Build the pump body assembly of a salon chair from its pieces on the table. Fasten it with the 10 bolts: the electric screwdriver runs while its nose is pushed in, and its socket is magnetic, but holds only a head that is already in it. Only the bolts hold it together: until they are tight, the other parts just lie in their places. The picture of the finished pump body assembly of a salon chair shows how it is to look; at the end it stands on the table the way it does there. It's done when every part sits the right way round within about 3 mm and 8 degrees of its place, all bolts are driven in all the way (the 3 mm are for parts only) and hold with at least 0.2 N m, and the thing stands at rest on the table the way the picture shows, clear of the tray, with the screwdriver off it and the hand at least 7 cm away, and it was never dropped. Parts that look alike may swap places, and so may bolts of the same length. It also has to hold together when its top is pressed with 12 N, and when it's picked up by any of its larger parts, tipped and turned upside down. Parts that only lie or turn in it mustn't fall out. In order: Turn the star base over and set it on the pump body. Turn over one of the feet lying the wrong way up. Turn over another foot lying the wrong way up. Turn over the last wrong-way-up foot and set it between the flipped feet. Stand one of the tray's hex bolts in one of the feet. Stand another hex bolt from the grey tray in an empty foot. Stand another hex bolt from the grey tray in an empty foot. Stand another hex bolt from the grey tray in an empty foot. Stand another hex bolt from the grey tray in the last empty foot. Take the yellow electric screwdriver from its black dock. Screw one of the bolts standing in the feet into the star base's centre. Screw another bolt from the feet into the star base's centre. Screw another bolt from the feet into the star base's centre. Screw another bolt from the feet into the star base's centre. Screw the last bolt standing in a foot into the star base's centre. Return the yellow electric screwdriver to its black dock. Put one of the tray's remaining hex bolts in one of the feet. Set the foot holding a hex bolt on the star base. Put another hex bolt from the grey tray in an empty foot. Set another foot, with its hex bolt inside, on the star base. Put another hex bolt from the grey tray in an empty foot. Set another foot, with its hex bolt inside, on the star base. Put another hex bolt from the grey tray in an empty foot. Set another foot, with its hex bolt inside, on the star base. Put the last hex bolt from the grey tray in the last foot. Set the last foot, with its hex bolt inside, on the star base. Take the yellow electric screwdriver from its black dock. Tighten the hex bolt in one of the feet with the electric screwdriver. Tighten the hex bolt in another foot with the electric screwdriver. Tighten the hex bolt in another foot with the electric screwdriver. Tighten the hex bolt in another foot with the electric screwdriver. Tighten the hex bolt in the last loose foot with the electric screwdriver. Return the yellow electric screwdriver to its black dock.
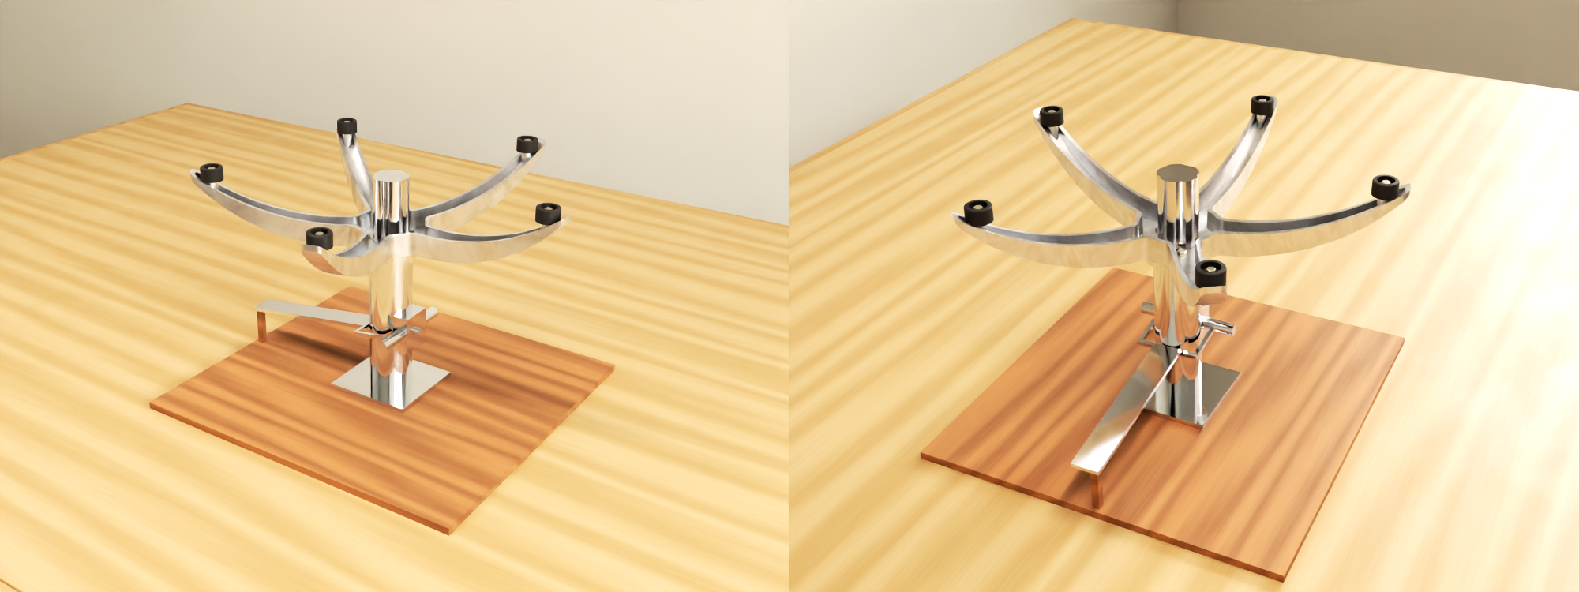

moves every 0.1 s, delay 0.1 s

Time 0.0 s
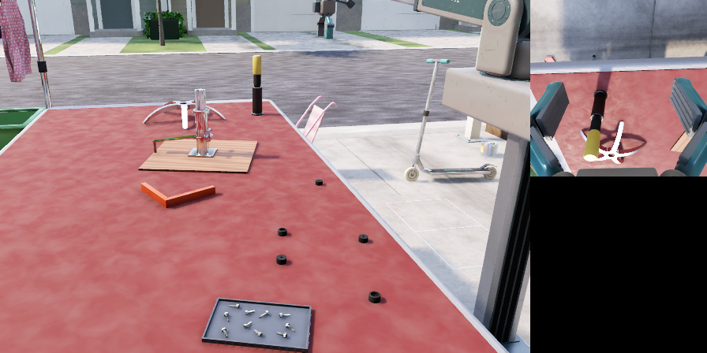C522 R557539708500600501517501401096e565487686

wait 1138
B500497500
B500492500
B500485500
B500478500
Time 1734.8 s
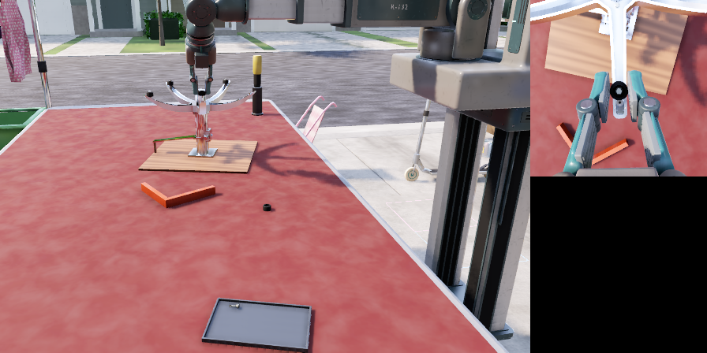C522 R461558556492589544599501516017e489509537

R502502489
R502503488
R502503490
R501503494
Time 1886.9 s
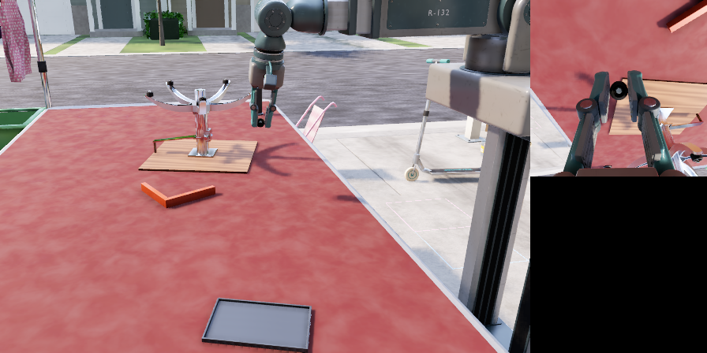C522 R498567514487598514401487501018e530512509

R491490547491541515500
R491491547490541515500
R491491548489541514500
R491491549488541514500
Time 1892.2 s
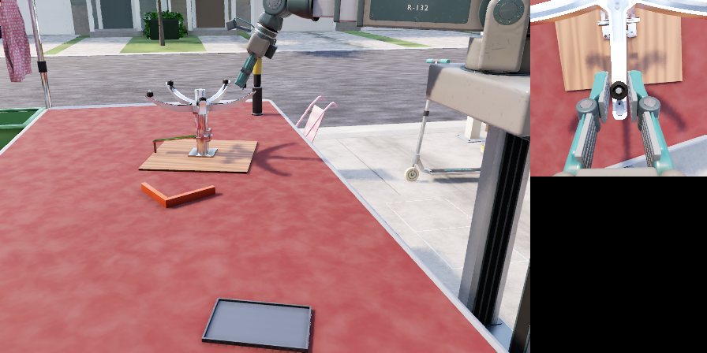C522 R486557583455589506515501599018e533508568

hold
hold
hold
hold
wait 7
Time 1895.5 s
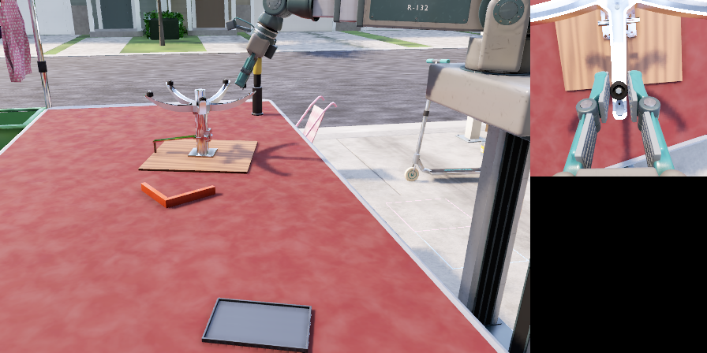C522 R486557583455589506515501599018e533508568

hold
R501500500
R505500499
R510501498
R513502498
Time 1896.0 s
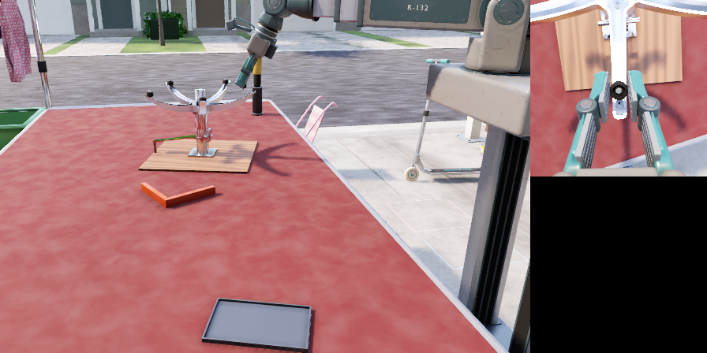C522 R486557583455589506515501599018e533508568

R513503498
R509503499
R505503499
hold
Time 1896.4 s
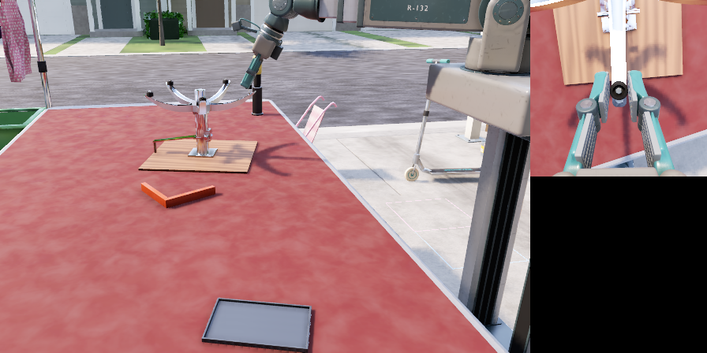C522 R490558582455589506515501599018e537509567

R501502500
R500501500
hold
hold
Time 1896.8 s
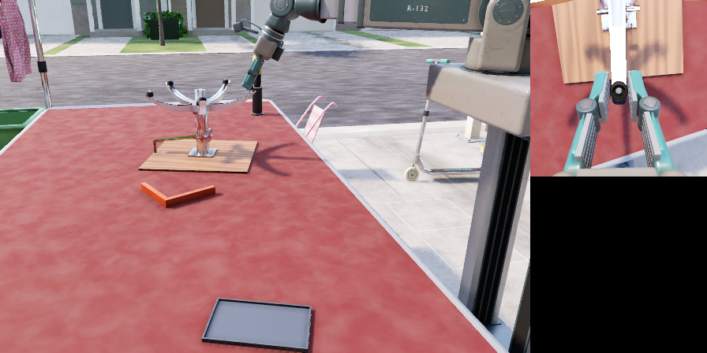C522 R490559582455589506515501599018e537510567

hold
hold
hold
hold
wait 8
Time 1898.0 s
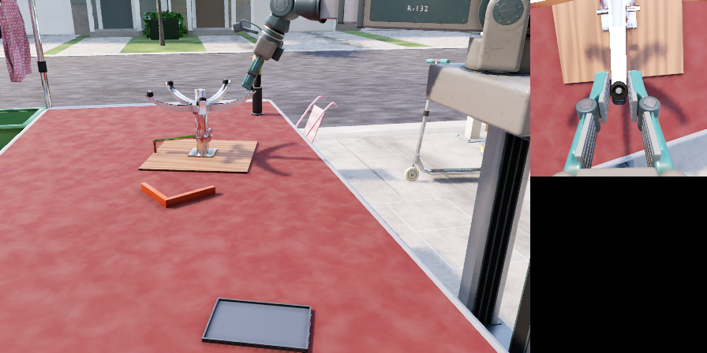C522 R490559582455589506515501599018e537510567

hold
hold
hold
hold
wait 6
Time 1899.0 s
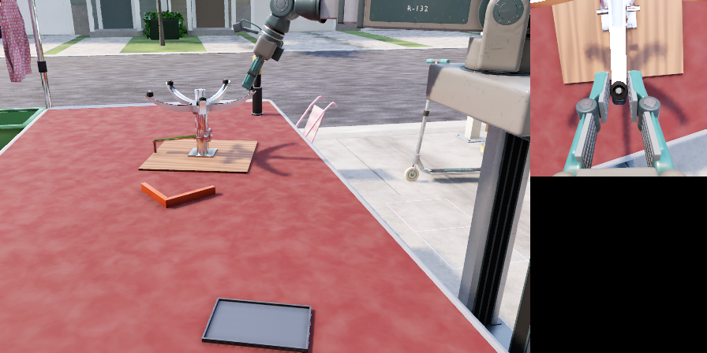C522 R490559582455589506515501599018e537510567

hold
hold
hold
hold
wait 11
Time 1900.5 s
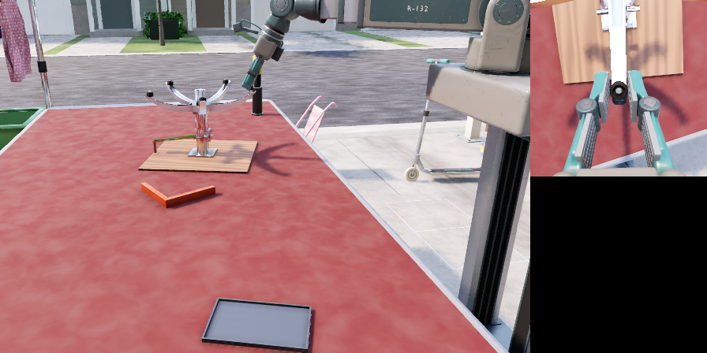C522 R490559582455589506515501599018e537510567

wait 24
R500501500
R500502499
R500503499
R500504499
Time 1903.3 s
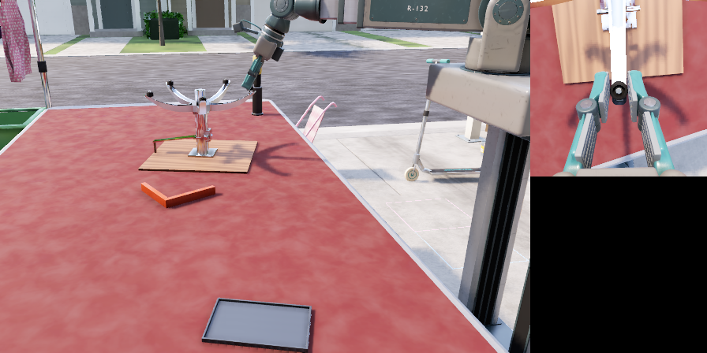C522 R490559582455589506515501599018e537510567

R500504500
R500504501
R500504501
R501504501
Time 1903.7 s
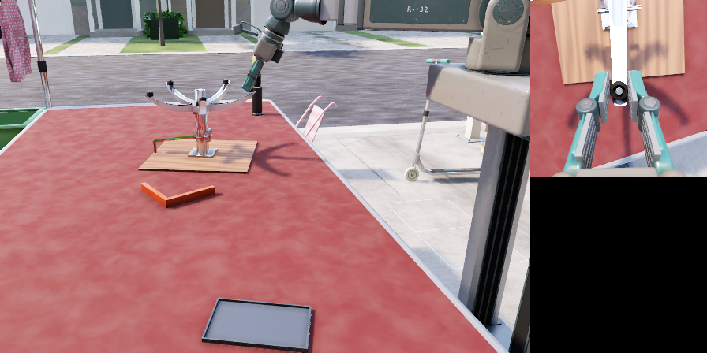C522 R490560582455589506515501599018e537511567

hold
R501502500
R500500500
hold
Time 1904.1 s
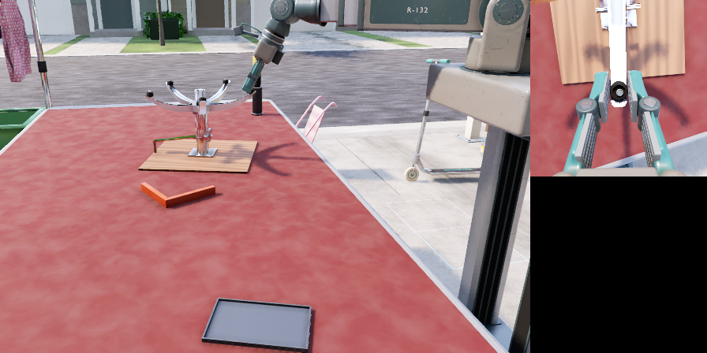C522 R490561582455589506515501599018e538512567

hold
hold
hold
hold
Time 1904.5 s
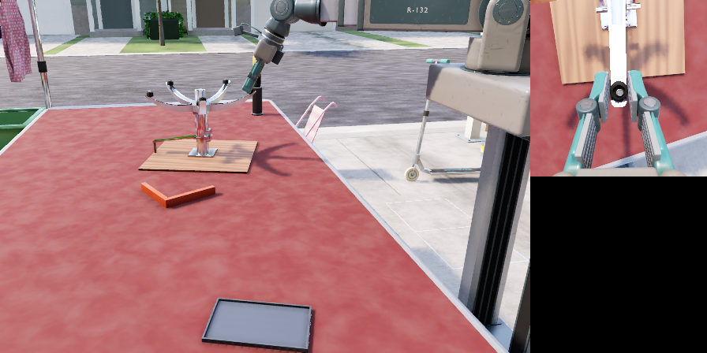C522 R490561582455589506515501599018e537511567

hold
hold
hold
hold
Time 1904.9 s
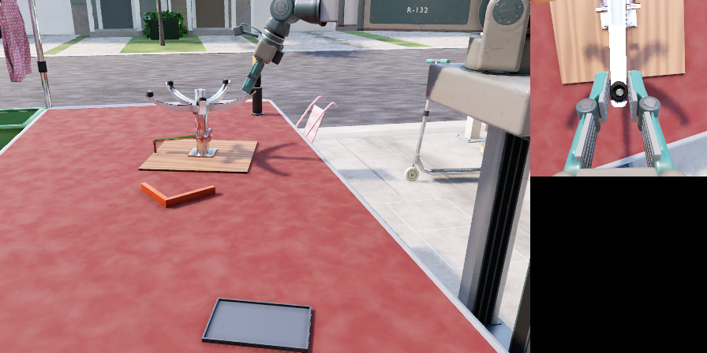C522 R490561582455589506515501599018e537511567

hold
hold
hold
hold
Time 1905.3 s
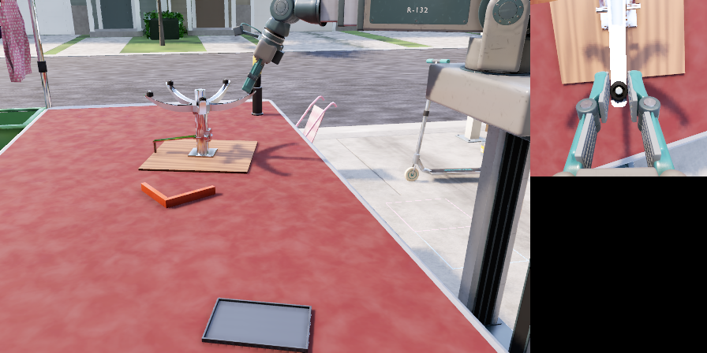C522 R490561582455589506515501599018e537511567

hold
hold
hold
hold
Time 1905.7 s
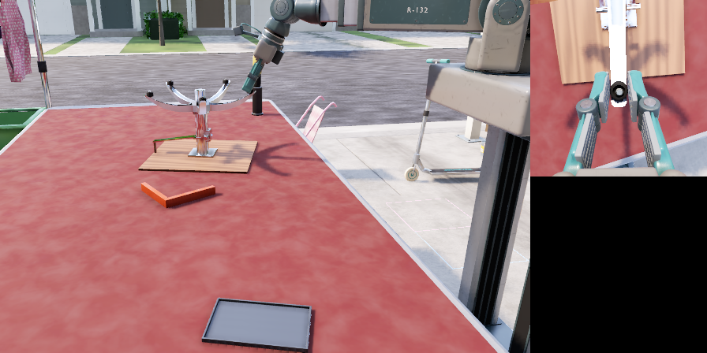C522 R490561582455589506515501599018e537511567

hold
hold
hold
hold
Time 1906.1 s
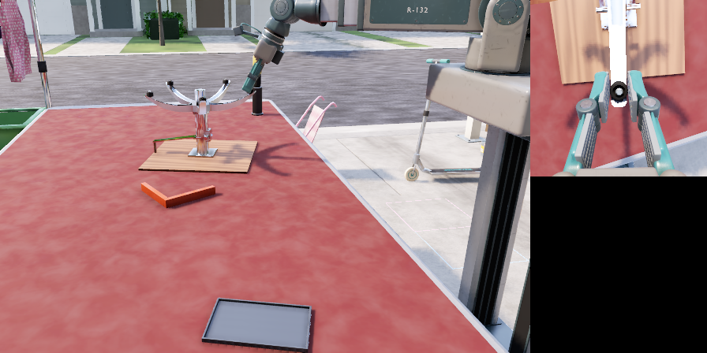C522 R490561582455589506515501599018e537511567

hold
hold
hold
hold
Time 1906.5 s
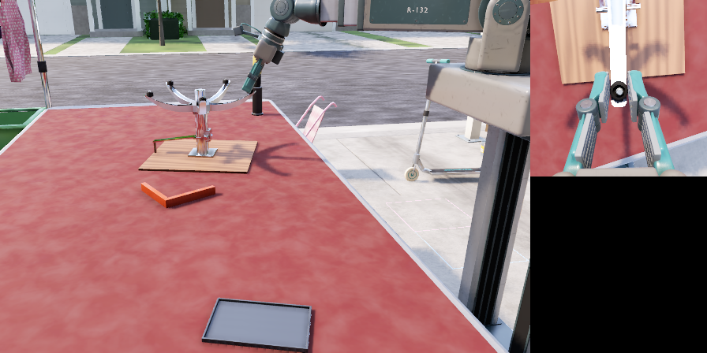C522 R490561582455589506515501599018e537511567

hold
hold
hold
hold
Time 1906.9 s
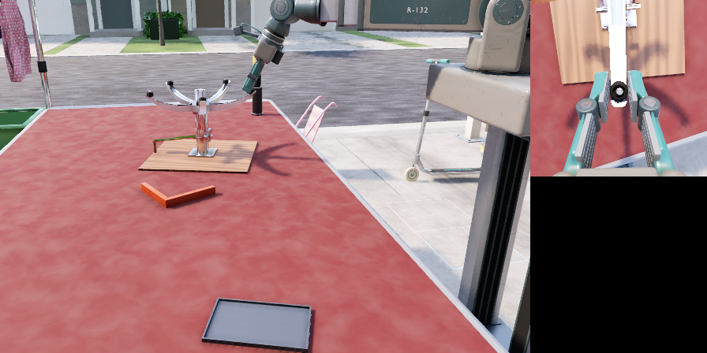C522 R490561582455589506515501599018e537511567

hold
hold
hold
hold
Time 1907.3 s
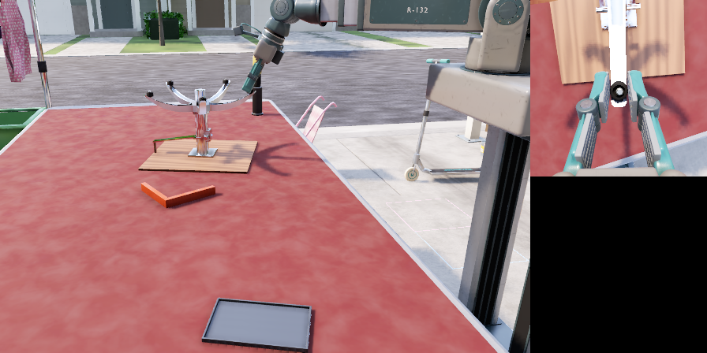C522 R490561582455589506515501599018e537511567

hold
hold
hold
hold
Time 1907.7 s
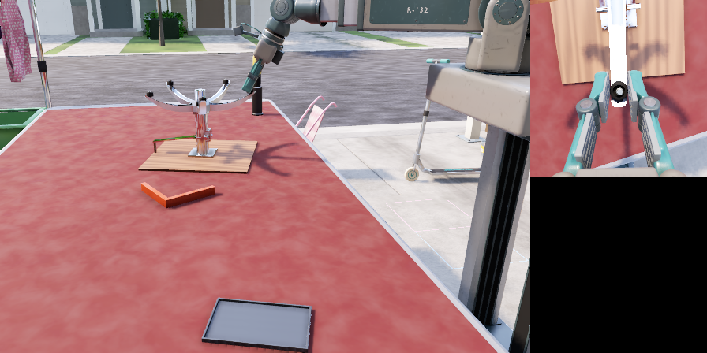C522 R490561582455589506515501599018e537511567

hold
hold
hold
hold
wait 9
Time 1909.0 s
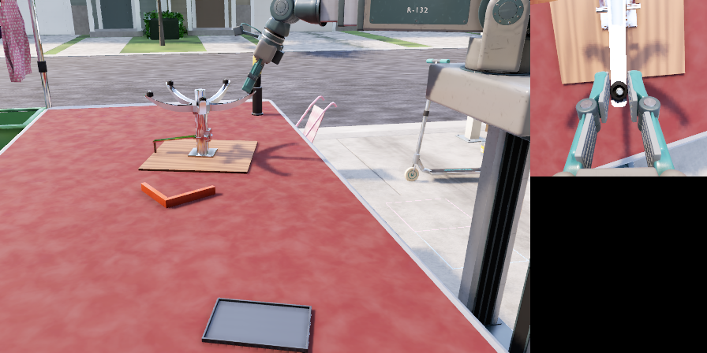C522 R490561582455589506515501599018e537511567

hold
hold
hold
hold
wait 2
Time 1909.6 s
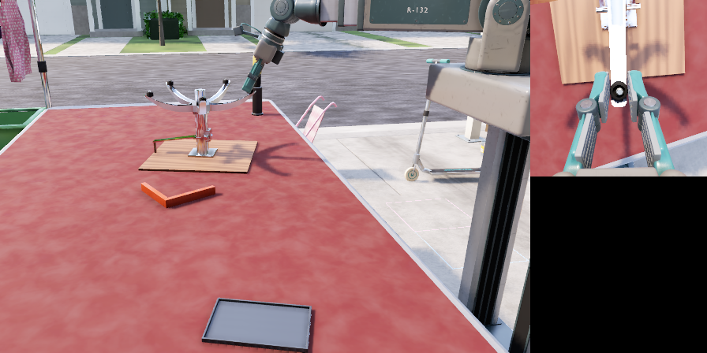C522 R490561582455589506515501599018e537511567

hold
hold
hold
hold
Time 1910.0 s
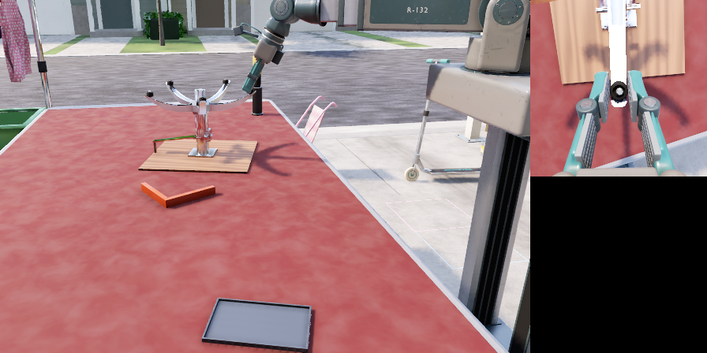C522 R490561582455589506515501599018e537511567

hold
hold
hold
hold
hold
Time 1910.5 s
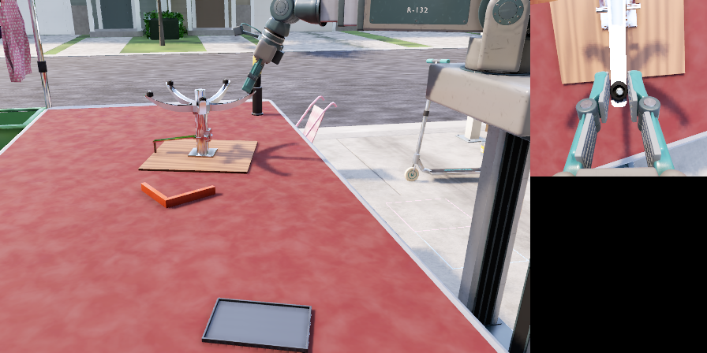C522 R490561582455589506515501599018e537511567

hold
R500500500500500500514
R500500500500500500508
hold
hold
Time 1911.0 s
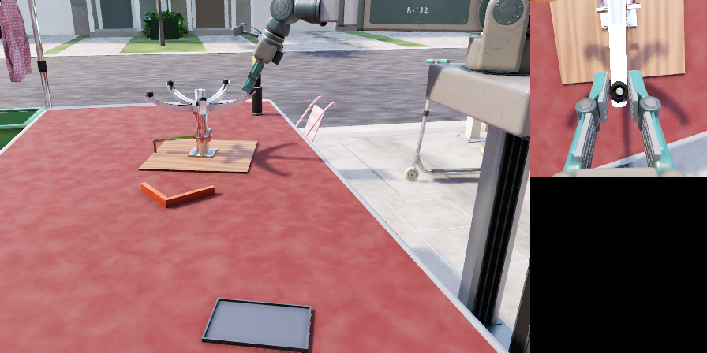C522 R490561582455589506515501599024e537511567

hold
R500498500
R501495500
R502489500
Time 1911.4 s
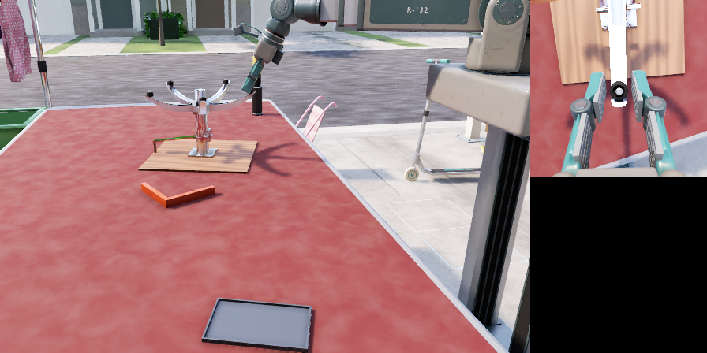C522 R490561582455589506515501599026e537511567

R503484500
R503485500
hold
hold
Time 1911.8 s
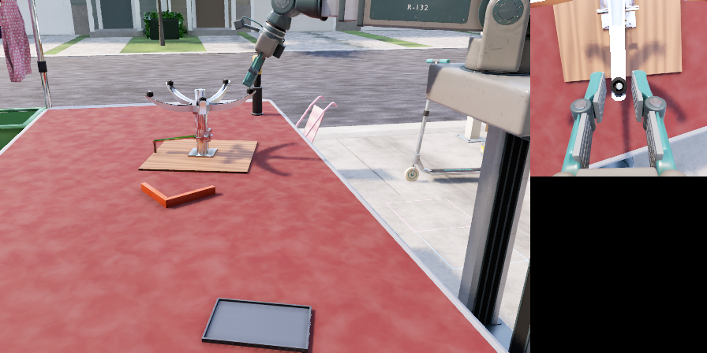C522 R491556582455589506515501599026e538508567

hold
hold
hold
hold
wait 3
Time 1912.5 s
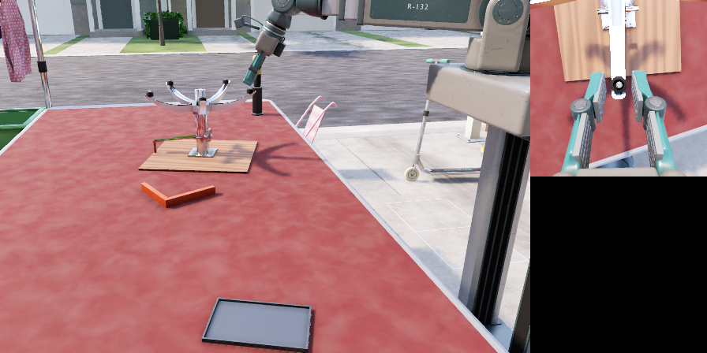C522 R491556582455589506515501599026e538507567

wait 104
R500496502
R500489506
R500484517500500499530
R500485532500499499500
R501488546500497497500
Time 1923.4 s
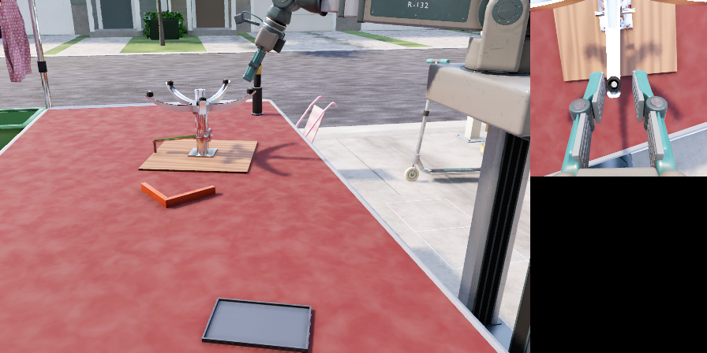C522 R491552586455589506515501599040e538504571

R502492556501496496500
R503495562501496495500
R502497565501495495500
R502498566501495494500
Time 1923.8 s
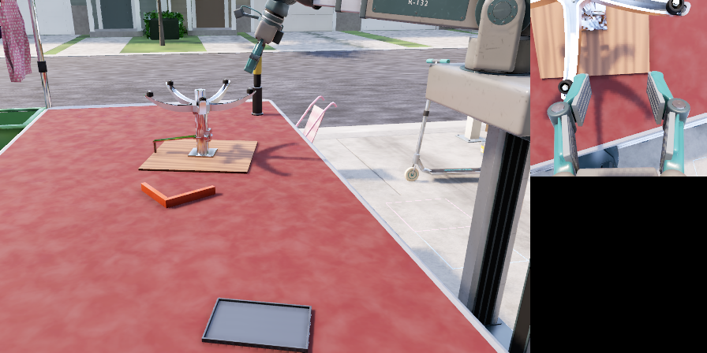C522 R492550602459591505511500599056e535502583

R502499567502494493500
R503499567502494492500
R503499568502493492500
R504499568501493492500
